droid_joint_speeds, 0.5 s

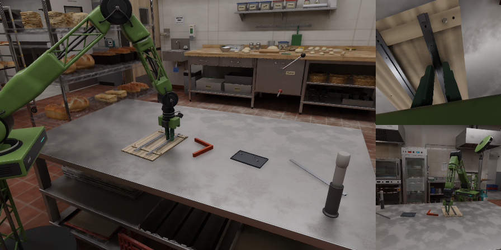R joints -9 49 110 0 21 147, 806 112 9, -1 0 -100, 67 -74 0, 19. Torso joints 621. Base. Camera 601 -1106 601, 23 90 -38, 97 -26 -3

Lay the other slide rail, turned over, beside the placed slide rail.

[-0.01, -0.04, -0.02, 0.00, 0.06, 0.01, 0.82, 0.000, 0.000, 0.000, 0.000]
